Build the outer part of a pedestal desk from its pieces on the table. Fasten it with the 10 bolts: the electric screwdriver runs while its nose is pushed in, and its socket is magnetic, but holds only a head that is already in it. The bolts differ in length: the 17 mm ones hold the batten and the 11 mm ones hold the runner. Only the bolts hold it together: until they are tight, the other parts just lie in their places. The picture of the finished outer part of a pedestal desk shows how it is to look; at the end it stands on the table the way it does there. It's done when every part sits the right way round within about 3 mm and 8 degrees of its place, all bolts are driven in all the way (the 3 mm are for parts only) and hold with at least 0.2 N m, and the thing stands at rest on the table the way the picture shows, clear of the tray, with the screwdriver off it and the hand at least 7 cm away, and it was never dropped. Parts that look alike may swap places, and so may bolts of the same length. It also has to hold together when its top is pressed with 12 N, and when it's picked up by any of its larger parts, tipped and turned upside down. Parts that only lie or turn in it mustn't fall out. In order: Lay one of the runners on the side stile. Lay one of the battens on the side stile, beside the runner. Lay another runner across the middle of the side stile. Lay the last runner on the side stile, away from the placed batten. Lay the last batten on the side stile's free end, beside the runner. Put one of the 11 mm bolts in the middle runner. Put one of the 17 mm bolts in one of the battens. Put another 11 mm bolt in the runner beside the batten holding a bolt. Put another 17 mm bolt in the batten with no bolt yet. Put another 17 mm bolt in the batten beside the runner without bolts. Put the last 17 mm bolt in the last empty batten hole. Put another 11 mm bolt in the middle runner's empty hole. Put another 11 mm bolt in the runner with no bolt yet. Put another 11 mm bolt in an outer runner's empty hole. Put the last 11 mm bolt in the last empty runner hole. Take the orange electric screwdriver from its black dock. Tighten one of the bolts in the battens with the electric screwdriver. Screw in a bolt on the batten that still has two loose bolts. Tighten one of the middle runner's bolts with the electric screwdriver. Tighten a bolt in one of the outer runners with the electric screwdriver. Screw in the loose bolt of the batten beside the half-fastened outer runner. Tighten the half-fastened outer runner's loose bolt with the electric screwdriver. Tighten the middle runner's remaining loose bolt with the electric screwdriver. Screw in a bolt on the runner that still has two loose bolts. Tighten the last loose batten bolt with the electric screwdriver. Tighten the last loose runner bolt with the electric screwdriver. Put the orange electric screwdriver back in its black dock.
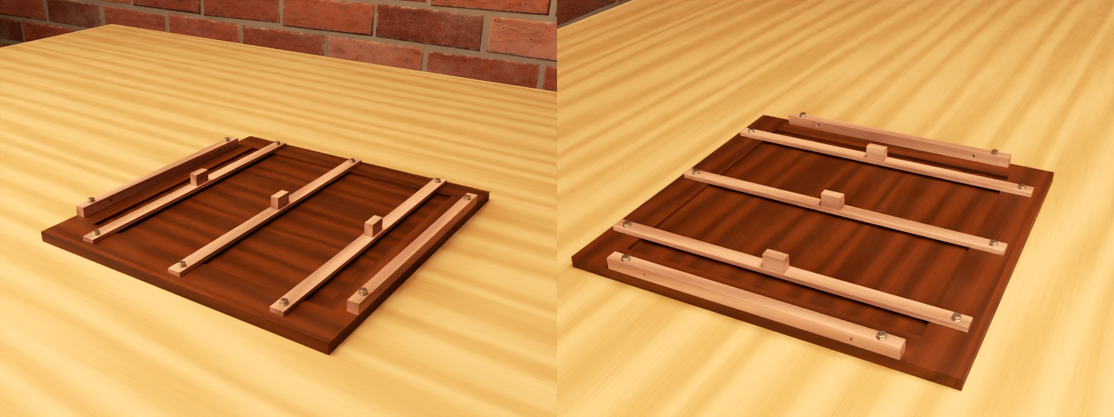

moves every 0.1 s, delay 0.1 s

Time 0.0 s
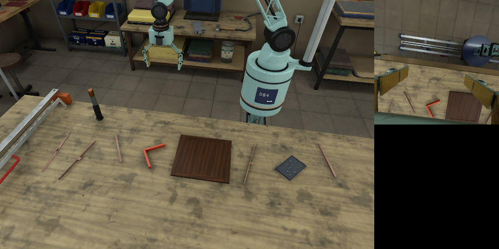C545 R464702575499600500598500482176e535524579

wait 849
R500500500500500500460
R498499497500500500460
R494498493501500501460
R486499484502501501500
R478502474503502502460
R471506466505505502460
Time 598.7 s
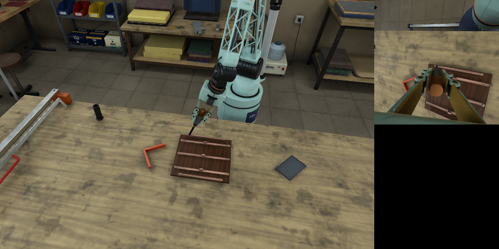C545 R515743504465593506592536482030e571559546

R506503499501500503500
R506502500501500503500
R505499499
R503496499
R501496500
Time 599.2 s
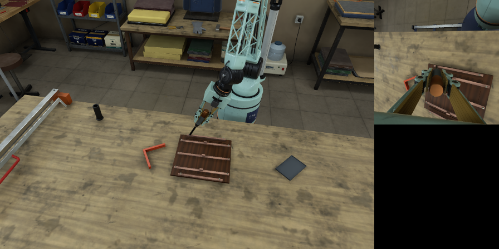C545 R518743504461592508590540483030e573559544

hold
hold
R500499500500500501500
hold
hold
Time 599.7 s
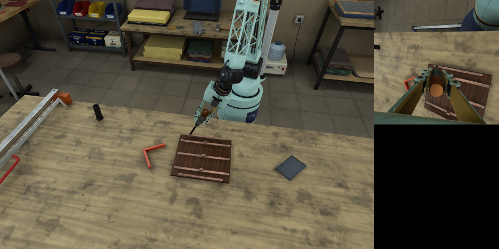C545 R518742504461592508590540483030e574559545

hold
hold
hold
hold
hold
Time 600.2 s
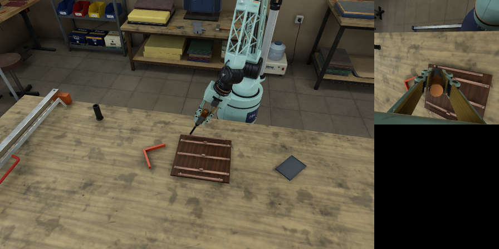C545 R518742504461592508590540483030e574559545

hold
hold
hold
hold
hold
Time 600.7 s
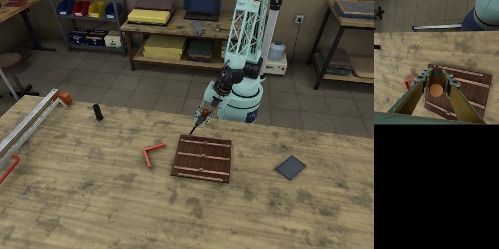C545 R518742504461592508590540483030e574559545

hold
hold
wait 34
R500496500
R501492499
R499483497499500499500
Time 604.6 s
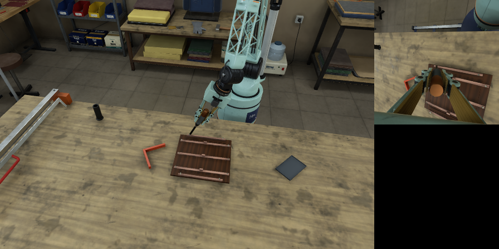C545 R518742504461592508590540483030e575559546

R496473493499500498500
R491467485499500496500
R486467472498500493500
R480472462498500492500
R478479456497500492500
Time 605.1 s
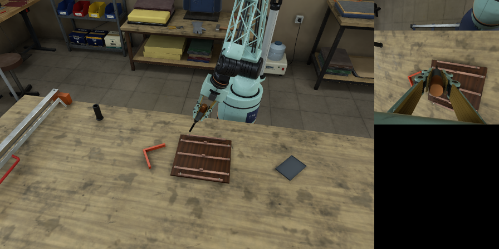C545 R515728497467594506592534482030e577556556

R478485453496500493500
R479488453496500494500
R480492453496499494500
R480496453495499493500
R479499453495500493500
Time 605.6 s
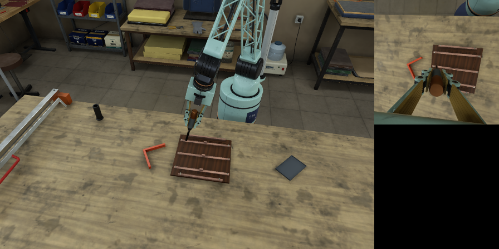C545 R504720472482598503596518481030e567560546

R478502453495500493500
R479507452495499493500
R480513454495499492500
R484520461495500493500
R488526471495500495500
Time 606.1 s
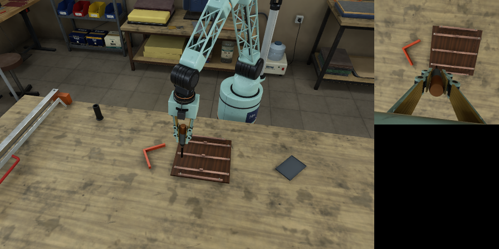C545 R492723445499600497598500481030e548574525

R493525483496500498500
R497519492
R500510498
R500503501
hold
